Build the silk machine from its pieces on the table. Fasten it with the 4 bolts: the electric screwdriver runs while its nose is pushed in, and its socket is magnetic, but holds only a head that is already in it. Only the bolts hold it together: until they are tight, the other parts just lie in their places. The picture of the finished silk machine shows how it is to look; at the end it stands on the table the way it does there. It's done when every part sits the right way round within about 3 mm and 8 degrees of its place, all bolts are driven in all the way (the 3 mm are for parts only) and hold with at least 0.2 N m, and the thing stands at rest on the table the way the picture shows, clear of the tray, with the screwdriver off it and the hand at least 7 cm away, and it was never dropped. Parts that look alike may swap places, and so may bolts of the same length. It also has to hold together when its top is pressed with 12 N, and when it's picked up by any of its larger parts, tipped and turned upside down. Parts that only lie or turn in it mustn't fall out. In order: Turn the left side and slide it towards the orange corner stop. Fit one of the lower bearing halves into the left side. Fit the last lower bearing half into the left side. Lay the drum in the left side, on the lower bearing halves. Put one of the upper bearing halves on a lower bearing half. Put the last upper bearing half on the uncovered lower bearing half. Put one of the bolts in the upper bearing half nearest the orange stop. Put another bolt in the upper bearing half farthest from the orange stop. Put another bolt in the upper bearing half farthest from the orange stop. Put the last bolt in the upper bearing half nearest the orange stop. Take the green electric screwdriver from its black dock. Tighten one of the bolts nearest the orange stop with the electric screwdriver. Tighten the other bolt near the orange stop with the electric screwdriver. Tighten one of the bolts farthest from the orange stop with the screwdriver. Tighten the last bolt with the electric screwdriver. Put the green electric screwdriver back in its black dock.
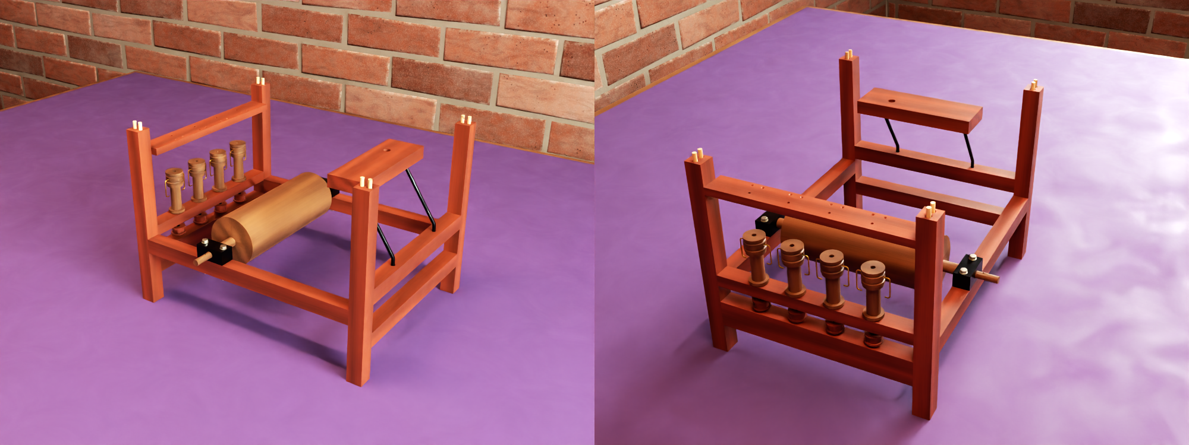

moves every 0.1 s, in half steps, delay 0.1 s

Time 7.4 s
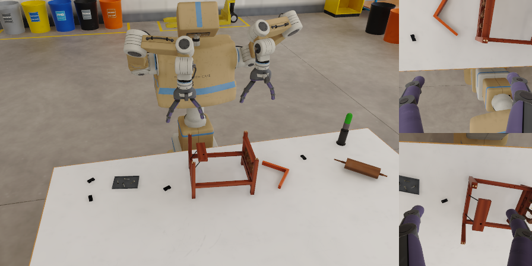C534 R488673535499600501598500521126t500426646i500574647e439601559 L568664563499600500402499480126t500575646i500426647e601594606

R499498502 L499498502
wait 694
L497500503500498500500t500493500i500507500
L496510499500492500500t500493502i500505502e497500497
L490522494500486500500t500490503i500516504e492500494
L479528483500476500500t500482503i500529504e479498485
L466530474500468500500t500483503i500529503e464496477
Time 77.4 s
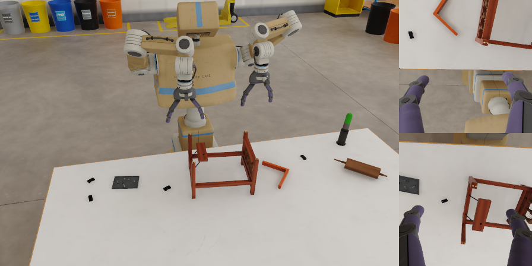C534 R488673535499600501598501521126t500426646i500574647e439601559 L567668562499600500404500472112t500565648i500437649e600594606

L458528468498464501500t500480501i500531500e455498473
L458526468498466501500t500487499i500519497
L460530470498466501500t500486497i500518495
L466534474498468501500t500500496i500488496
L480534487498476501500t500504497
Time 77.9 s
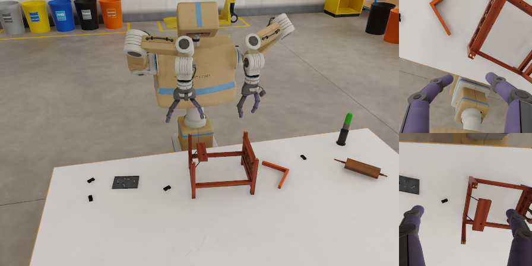C534 R487673535499600501598500521126t500426646i500574647e439601559 L556677553500600500418500443048t500539648i500474648e591595598

L491528496498486501500i500483499
L496516501
L499504502
L499498502500500500500
hold
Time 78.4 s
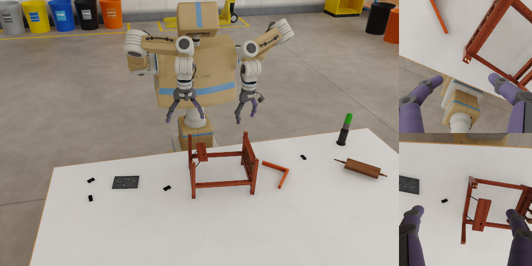C534 R487673535499600501598500521126t500426646i500574647e439601559 L555682552499600500424499435071t500544646i500457646e590599593

hold
hold
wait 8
B500497500
B500486500
B500470500
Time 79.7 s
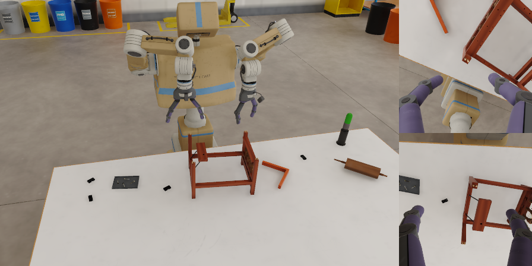C534 R487673535499600501598501521126t500426646i500574647e439601559 L554682552499600500424499435072t500544646i500456646e589599593

B501457500
B501449500
B501448500
B500455500
B500466500
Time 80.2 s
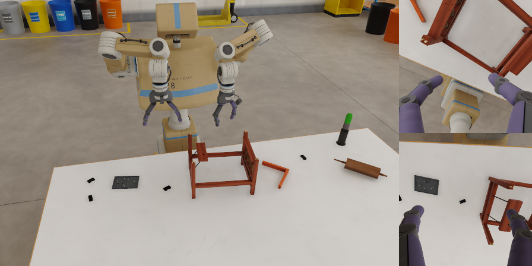C534 R462673529500600501598500521126t500426646i500574647e417601554 L529682546500600500424500435072t500545646i500456646e567599588

B500482500
hold
hold
L501498504
hold
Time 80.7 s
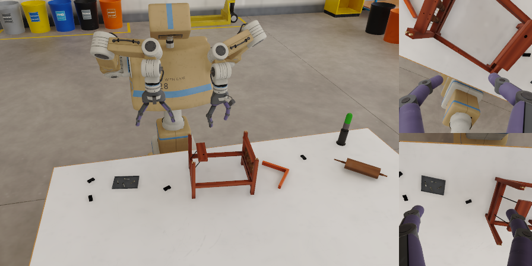C534 R457673528499600501598501521126t500426646i500574647e409601552 L524682545499600500424499435072t500545646i500456646e559599587

hold
hold
hold
hold
hold
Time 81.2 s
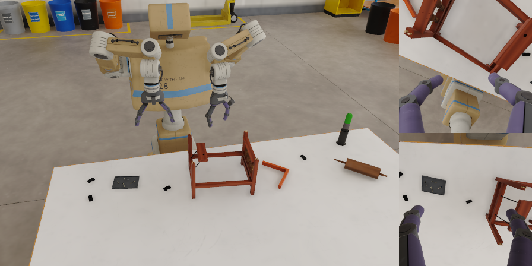C534 R456673528499600501598500521126t500426646i500574647e408601552 L523682545500600500424500435072t500545646i500456646e558599586

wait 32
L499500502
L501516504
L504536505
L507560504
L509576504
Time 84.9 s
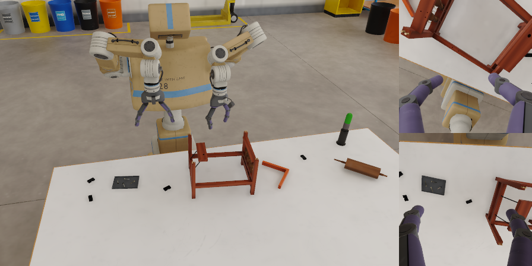C534 R456673528499600501598500521126t500426646i500574647e408601552 L524686545500600500424500435072t500545646i500456646e559602585

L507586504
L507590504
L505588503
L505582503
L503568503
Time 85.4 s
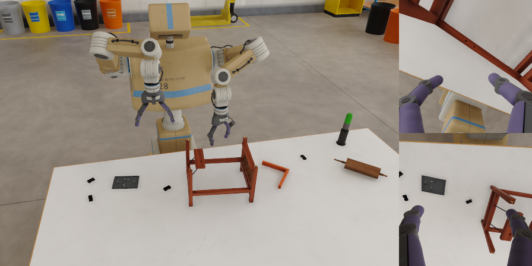C534 R456673528499600501598500521126t500426646i500574647e408601552 L526710545500600500424500435072t500545646i500456646e562615577

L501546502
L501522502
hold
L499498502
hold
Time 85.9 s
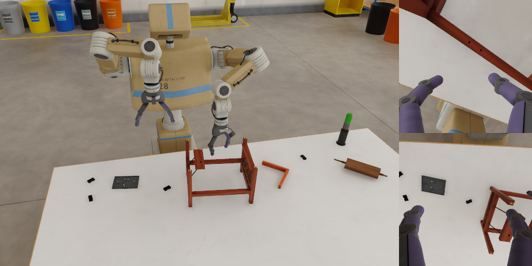C534 R456673528499600501598500521126t500426646i500574647e408601552 L527722546500600500424500435072t500545646i500456646e563623574

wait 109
L499496502
L496484493
L493472481e481482499
L489476460500502500500
L484488442
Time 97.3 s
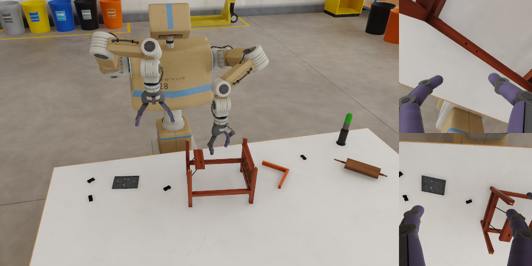C534 R456673528499600501598501521126t500426646i500574647e408601552 L526719543499600500424500435072t500545646i500456646e561621574

L488508451
L495522476498502499500
L498516494
L500506500498500501500
hold
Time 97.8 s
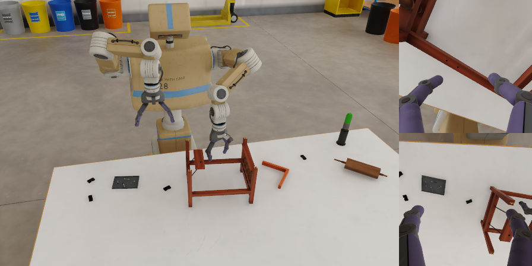C534 R456673528499600501598500521126t500426646i500574647e408601552 L524721533500600500423500437072t500545646i500456646e554624571

hold
hold
hold
L499496504
hold
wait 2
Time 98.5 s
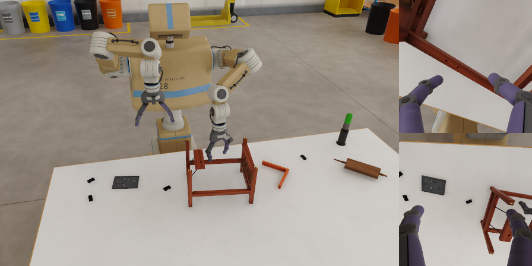C534 R456673528499600501598500521126t500426646i500574647e408601552 L524721533499600500423499436072t500545646i500456646e554624571

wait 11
L501504502
L502520499
L502534499
L501538502
L501532502500500500500
L501520502
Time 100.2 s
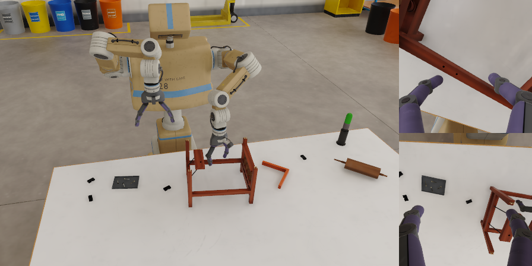C534 R456673528499600501598500521126t500426646i500574647e408601552 L524728533499600500423500436072t500545646i500456646e554628569

L501510502500504500500
L501502502500512500500e501510498
L499498504500518500500
L499498504500520500500
L501498502500520500500
